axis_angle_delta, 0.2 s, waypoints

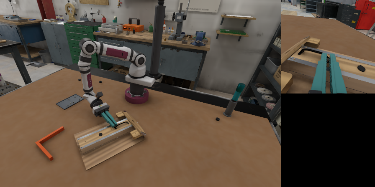R 352 30 64, 38 90 -21, 92 -38 7, 6. Camera 785 337 599, -78 -30 -55, -39 92 4

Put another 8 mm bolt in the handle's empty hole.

gripper: 1.0
